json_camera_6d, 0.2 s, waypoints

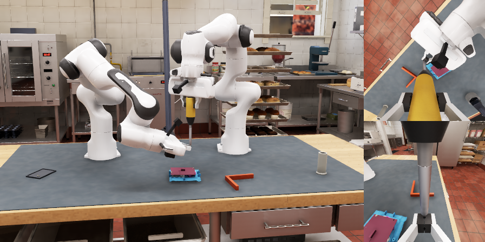R 22 107 1610, 94 22 28, 23 20 -95, 1. L 34 -65 1575, -4 99 17, -81 -13 57, 37. Camera 612, 0 -98 -20
{"right": {"position": [0.022, 0.107, 1.610], "rotation": [0.262, -0.955, -0.136, 0.234, 0.200, -0.951], "gripper": 0.001}, "left": {"position": [0.034, -0.065, 1.575], "rotation": [-0.586, 0.113, -0.802, -0.809, -0.127, 0.573], "gripper": 0.037}}

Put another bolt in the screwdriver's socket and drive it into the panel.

{"right": {"position": [0.022, 0.106, 1.609], "rotation": [0.248, -0.958, -0.141, 0.235, 0.201, -0.951], "gripper": 0.000}, "left": {"position": [0.035, -0.065, 1.575], "rotation": [-0.589, 0.118, -0.800, -0.808, -0.122, 0.577], "gripper": 0.027}}
